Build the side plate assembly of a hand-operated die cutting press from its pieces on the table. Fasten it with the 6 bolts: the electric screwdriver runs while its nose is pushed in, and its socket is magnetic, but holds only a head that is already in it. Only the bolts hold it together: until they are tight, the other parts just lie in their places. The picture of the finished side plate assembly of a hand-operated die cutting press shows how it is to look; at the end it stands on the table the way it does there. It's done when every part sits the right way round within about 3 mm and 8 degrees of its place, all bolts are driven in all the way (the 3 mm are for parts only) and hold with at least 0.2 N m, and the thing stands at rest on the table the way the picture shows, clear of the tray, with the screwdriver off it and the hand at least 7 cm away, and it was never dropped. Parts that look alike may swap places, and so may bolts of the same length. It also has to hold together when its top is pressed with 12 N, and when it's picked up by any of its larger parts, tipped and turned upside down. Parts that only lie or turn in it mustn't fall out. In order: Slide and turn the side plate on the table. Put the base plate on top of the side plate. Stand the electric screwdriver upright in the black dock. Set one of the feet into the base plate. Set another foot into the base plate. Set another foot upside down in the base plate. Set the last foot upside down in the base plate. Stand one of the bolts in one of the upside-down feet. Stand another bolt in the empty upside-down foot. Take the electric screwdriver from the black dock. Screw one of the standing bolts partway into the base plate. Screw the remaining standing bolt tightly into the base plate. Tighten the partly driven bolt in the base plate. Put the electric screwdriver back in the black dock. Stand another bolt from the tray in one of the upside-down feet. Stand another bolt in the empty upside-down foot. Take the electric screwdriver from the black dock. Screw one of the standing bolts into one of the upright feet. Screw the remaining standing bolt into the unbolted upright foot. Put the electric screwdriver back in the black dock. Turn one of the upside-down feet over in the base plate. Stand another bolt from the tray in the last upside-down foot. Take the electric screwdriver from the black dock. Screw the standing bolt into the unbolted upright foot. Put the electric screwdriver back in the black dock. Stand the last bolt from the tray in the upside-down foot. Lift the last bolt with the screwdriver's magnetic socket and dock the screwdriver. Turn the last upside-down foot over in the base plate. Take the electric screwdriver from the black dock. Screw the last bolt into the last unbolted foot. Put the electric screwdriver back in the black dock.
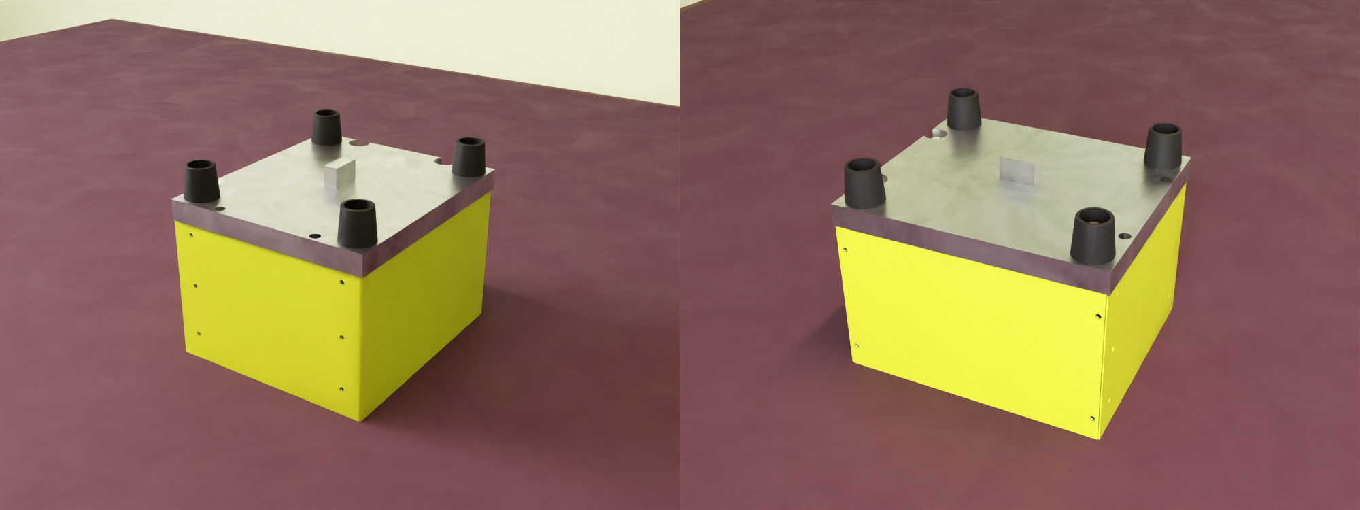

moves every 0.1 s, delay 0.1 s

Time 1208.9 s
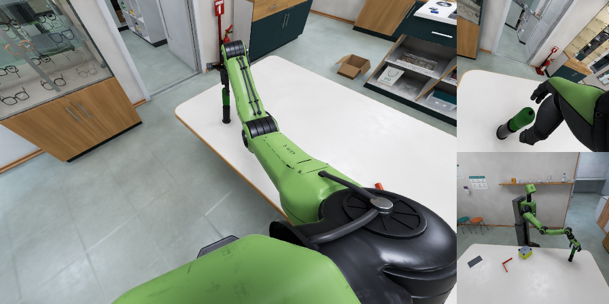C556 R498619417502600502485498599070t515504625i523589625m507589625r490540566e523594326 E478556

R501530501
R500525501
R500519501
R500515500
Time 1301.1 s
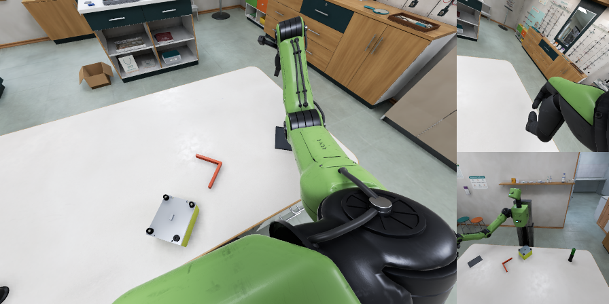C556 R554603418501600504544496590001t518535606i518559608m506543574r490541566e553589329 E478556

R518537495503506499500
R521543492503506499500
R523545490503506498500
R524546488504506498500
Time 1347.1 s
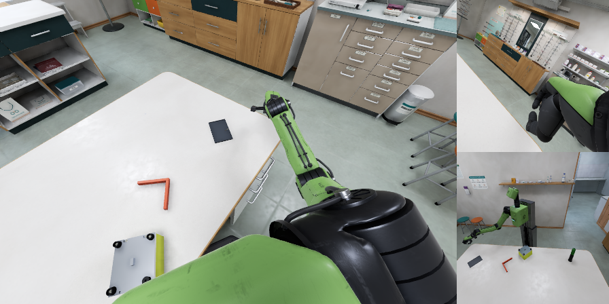C556 R545640408501593538520463591001t517535606i518559607m506544574r490540566e565619299 E478556

R471523500490493496500
R466524499489492495500
R463523497489490495500
R459522495489489496500
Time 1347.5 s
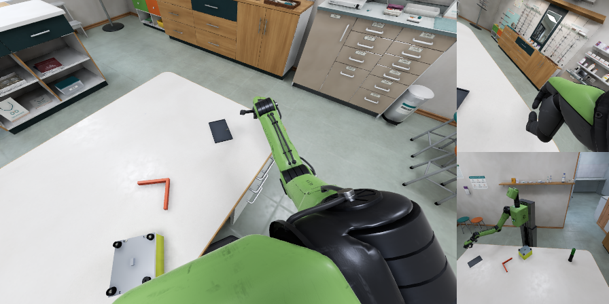C556 R533650408503597524508476597001t517535606i518559607m506544574r490540566e554621302 E478556

R456519494490489497500
R455515493491488497500
R456513492491487497500
R458510492492488497500
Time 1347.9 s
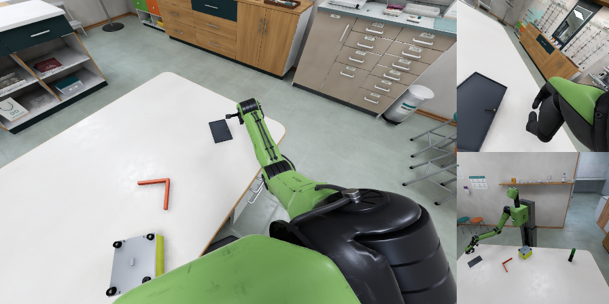C556 R514658404506599510490490599001t517535606i518559607m506544574r490540566e540620305 E478556

R466508492494490498500
R477505493496493499500
R487503496498496499500
R494501498
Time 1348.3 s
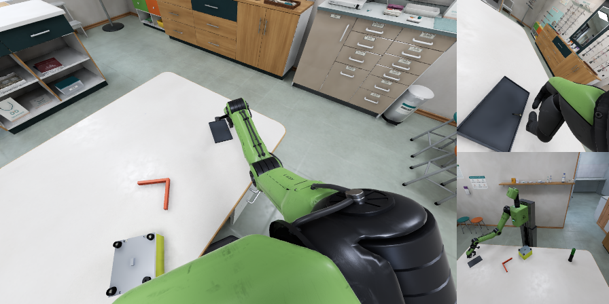C556 R502661401508600503477499597001t517535606i518559607m506544574r490540566e530618307 E478556

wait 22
R500500500500500500500
hold
hold
hold
hold
hold
hold
hold
hold
hold
hold
hold
hold
hold
hold
hold
R499501500
R498504500501499500500
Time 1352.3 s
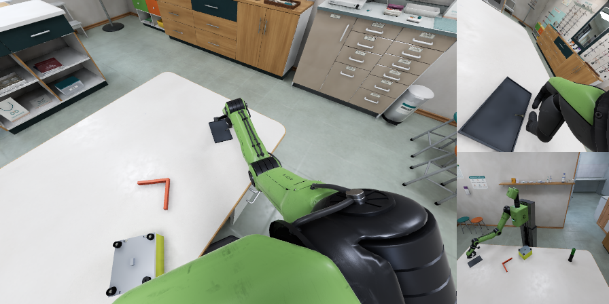C556 R501661401508600503476499597001t517535606i518559607m506544574r490540566e529618307 E478556

R497509499501497499500
R497515498501496498500
R497518498502496498500
R498517498502496499500
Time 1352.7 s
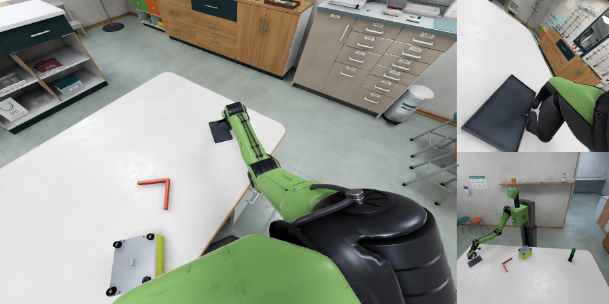C556 R500666401509599504472498596001t517535606i518559607m506544574r490540566e529618307 E478556

R498512498
R499507499
R499504500
hold
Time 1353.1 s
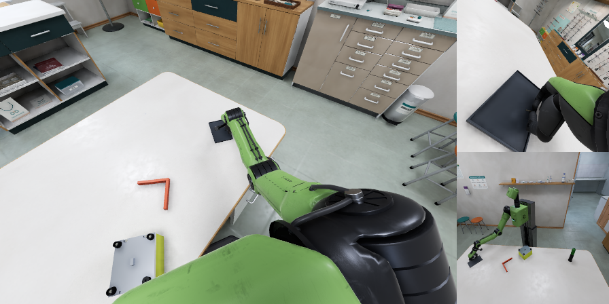C556 R500671400510599506469497595001t517535606i518559607m506544574r490540566e528619305 E478556

hold
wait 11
R500501501
R500502501
hold
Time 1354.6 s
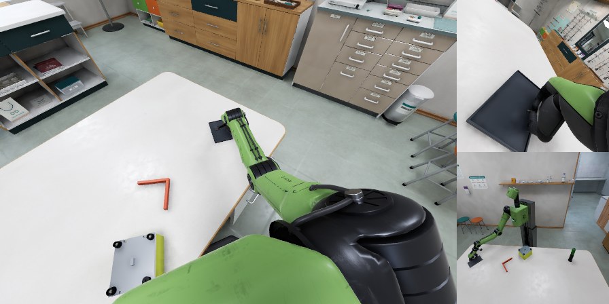C556 R500671400510599506469497595001t517535606i518559607m506544574r490540566e528619306 E478556

R499502500
R499502499
R499502499
hold
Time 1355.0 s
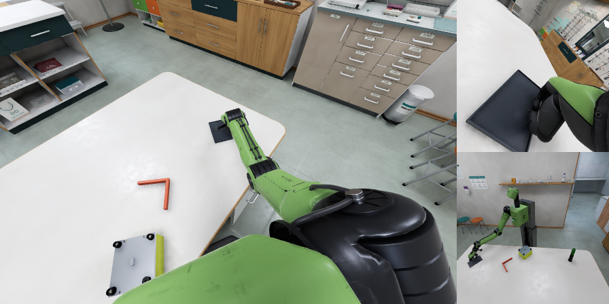C556 R499672400510599506469497595001t517535606i518559607m506544574r490540566e528619306 E478556

Ri500500501
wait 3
Rt500503499i500498499m500500499r500500499
Rt501505498i501495498m500500497r500500497
Rt501506497i501495497
Rm500500497r500500497
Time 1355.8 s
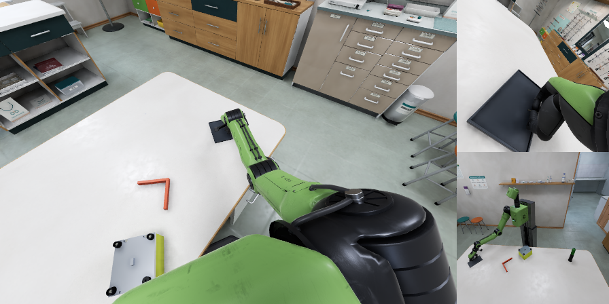C556 R499672400510599506469497595000t518539605i519555606m506544572r490540564e528619306 E478556

R500500500t500503499i500498500m500500497r500500497
Ri500497500m500500497r500500497
Rt500503499m500500497r500500497
Rt500504499i500496499m500500497r500500497
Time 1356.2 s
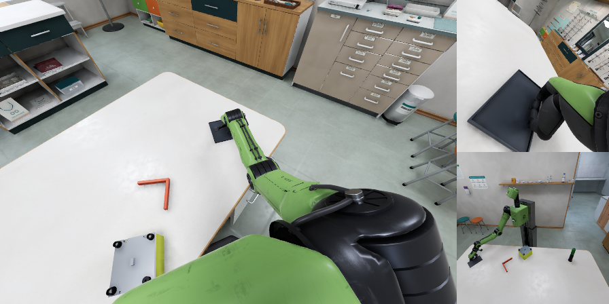C556 R499672400510599506469497595000t518540605i519554606m506544569r490540561e528619306 E478556

Rm500500497
Rt500502499i500498499m500500497r500501497
Rm500501498r500501499
Rm500501500r500502500
Rr500501501
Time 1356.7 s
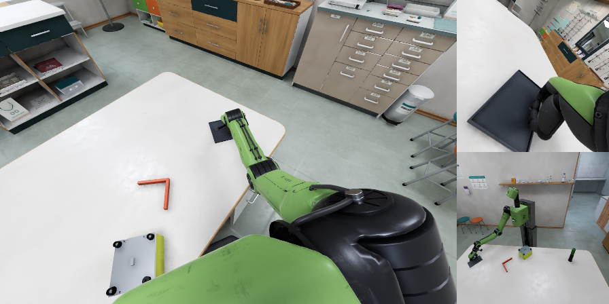C556 R499672400510599506469497595000t518540605i519554606m506545565r490542557e528619306 E478556

Rm500500502r500500502
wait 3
Rm500500501
hold
R500500500
R500499500m500500499
R500497501i500498500r500500499
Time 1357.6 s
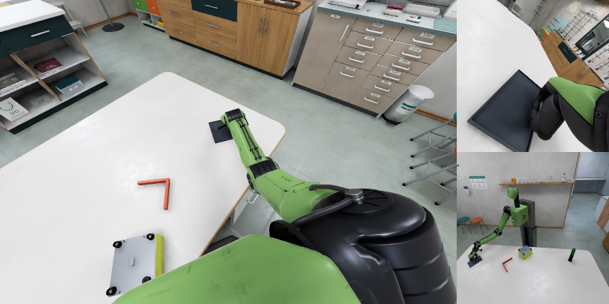C556 R499672400510599506469497595000t518540605i519554606m506544567r490542559e528619306 E478556

R500495501t500501500i500499500
R501491501
R501488501500500499500m500500501r500500501
R501487501
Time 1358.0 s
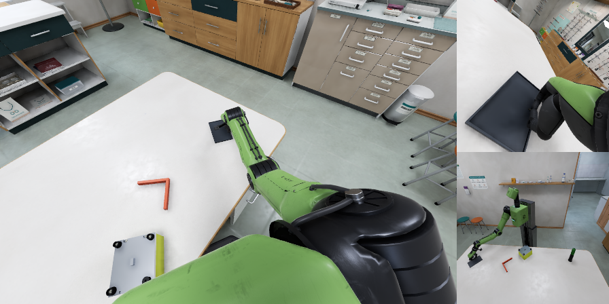C556 R500669400510599506469497595000t518540605i519554607m506544566r490542558e528619306 E478556

R500486500m500500502r500500502
R500488500
R500492499
R500496500m500500501
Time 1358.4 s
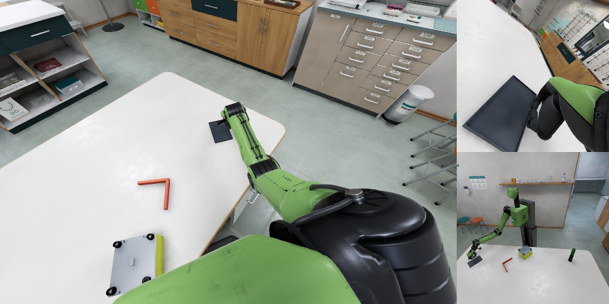C556 R500664401511599506469497595000t518540605i519554607m506544568r490542560e528619306 E478556

Rr500499501
R500499500m500500501
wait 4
Rm500500501
hold
hold
Rt499500500
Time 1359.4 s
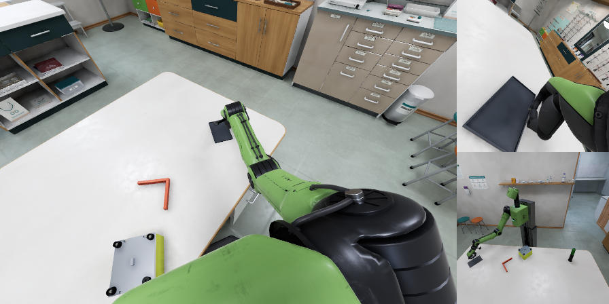C556 R500663400511599506469497595000t518540605i519554607m506544569r490541561e528619306 E478556

hold
hold
hold
hold
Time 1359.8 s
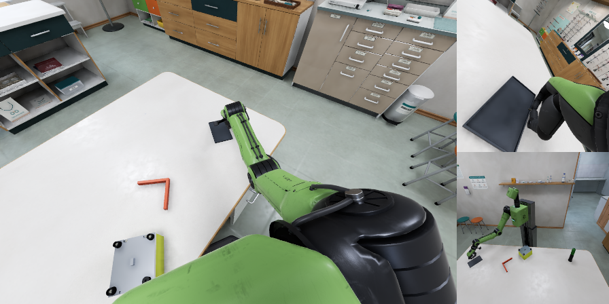C556 R500663400511599506469497595000t517540605i519554607m506544569r490541561e528619306 E478556

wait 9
Rt501500500
hold
hold
hold
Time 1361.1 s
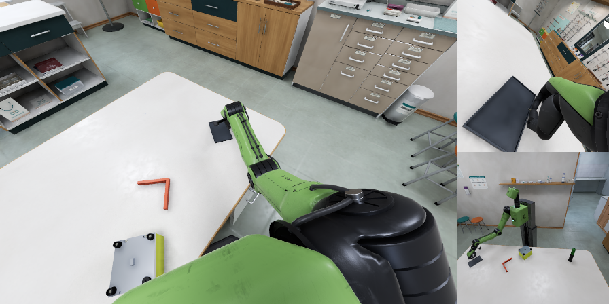C556 R500663400511599506469497595000t518540606i519554607m506544569r490541561e528619306 E478556

Rt500501500i500499500
hold
hold
hold
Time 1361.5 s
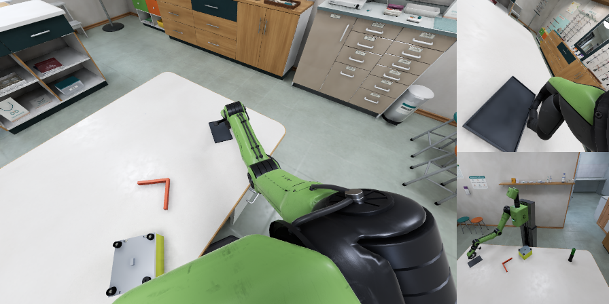C556 R500663400511599506469497595000t518540606i519554607m506544569r490541561e528619306 E478556

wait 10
R499497499501498499500
R498492497502496498500
R498487496504492496500
R498483495506490494500
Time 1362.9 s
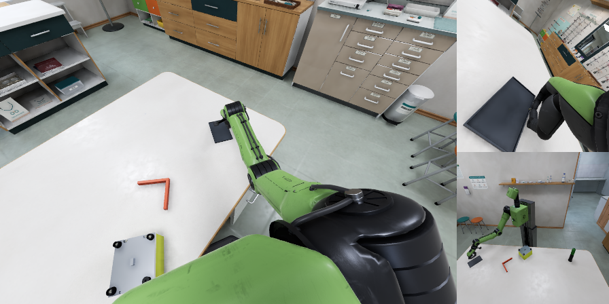C556 R499662400512599508466497594000t518540606i519554607m506544569r490541561e528619305 E478556

R498479493507488493500
R498476491507487492500
R498475490507487491500
R498474489508487491500
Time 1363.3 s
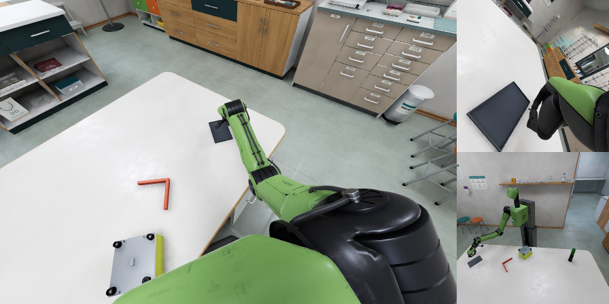C556 R499653398520596520450492586000t518540606i519554607m506544569r490541561e529622301 E478556

R499474487508488491500
R500473486508488491500
R502474485509488491500
R502474485509489491500
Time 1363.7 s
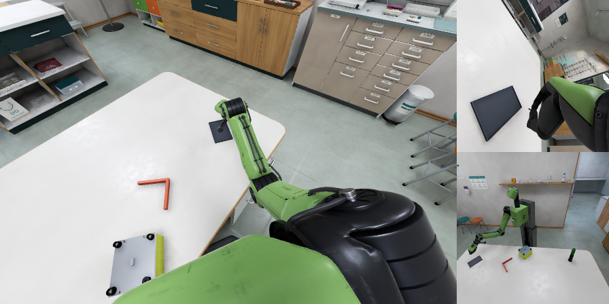C556 R499641393527589536434490574000t518540606i519554607m506544569r490541561e530625297 E478556

R502474485508489491500
R501474485508489490500
R502477484508490491500
R502479485508492492500
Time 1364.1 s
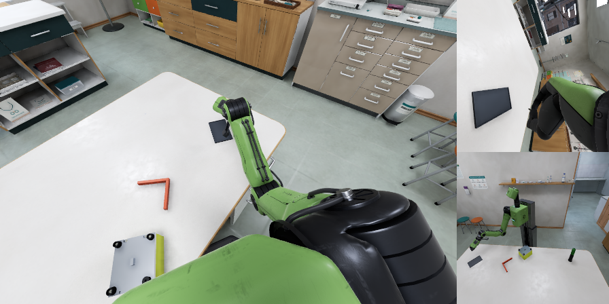C556 R500630387531580552421491561000t518540606i519554607m506544569r490541561e531628292 E478556

R503485488505494494500
R502490493503496496500
R501496497
hold
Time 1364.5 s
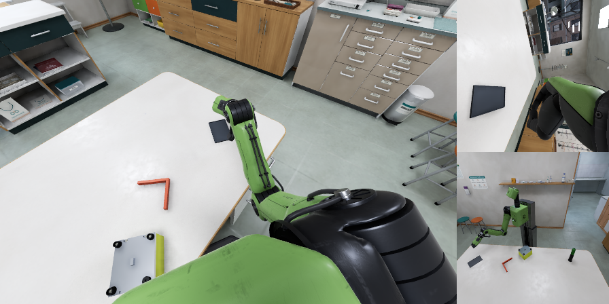C556 R501622382533572562415494552000t518540606i519554607m506544569r490541561e531630289 E478556

R500500500500500500500
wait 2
R499500500 B498500503
R496500500500499500500 B493500510
R489499499500497500500 B486500520
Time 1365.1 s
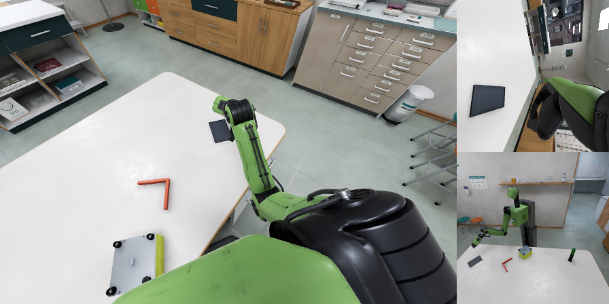C556 R501622382533571562415494552000t518540606i519554607m506544569r490541561e531630289 E478556

R482498498500496501500 B480499531
R478498497500495501500 B474499540
R477499498500495501500 B468499547
R480500498500495501500 B463498554
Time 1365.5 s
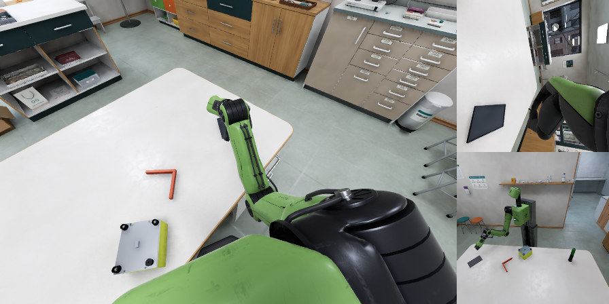C556 R494622382529572563412494547000t518540606i519554607m506544569r490541561e526629288 E478556

R481499497500495501500 B458498563
R480499496500495501500 B454497568
R482500496500496501500 B450497573
R485500497500496501500 B448496578
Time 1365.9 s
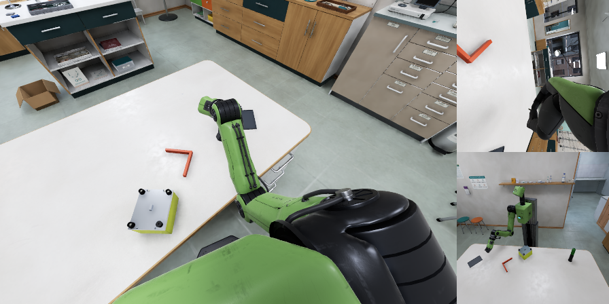C556 R485622381524572565409493541000t518540606i519554607m506544569r490541561e519628287 E478556

R489499497 B446496580
R491499498500498500500 B445496581
R495500499500498500500 B445496581
R497500499 B445495582
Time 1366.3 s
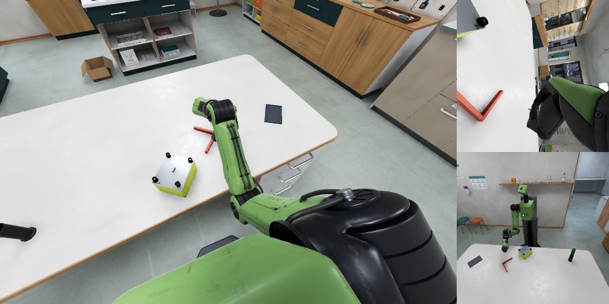C556 R480622380521572566407492537000t518540606i519554607m506544569r490541561e515628287 E478556

B446495580
R502500500 B448496575
R507500501500501500500 B451496570
R510500502500502500500 B454497566
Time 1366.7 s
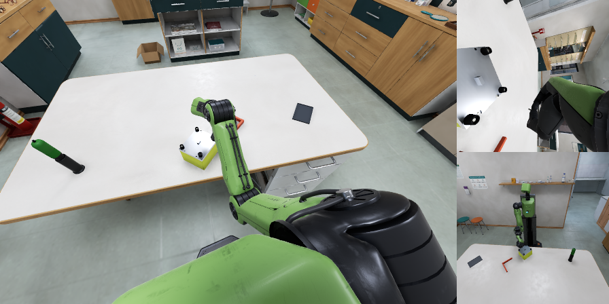C556 R479622380520572566407493537000t518540606i519554607m506544569r490541561e515628287 E478556

R511500502500503500500 B459497560
R513501503500503500500 B463497554
R515501503500503500500 B469498546
R518500503500504500500 B474498536
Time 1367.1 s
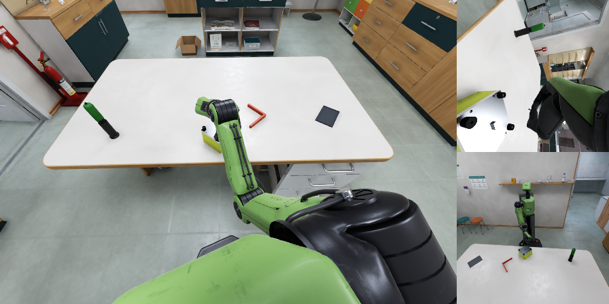C556 R484622381523572565409493540000t518540606i519554607m506544569r490541561e518628288 E478556

R521500503500505499500 B480499528
R521501503500505499500 B487499519
R522501503500505499500 B494499510
R520501503500505499500
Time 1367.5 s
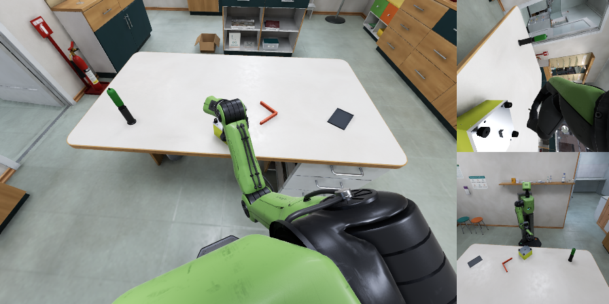C556 R492622382528572564411493546000t518540606i519554607m506544569r490541561e524629289 E478556

R517501502500504500500
R511500501500503500500
R506499500
R503499500
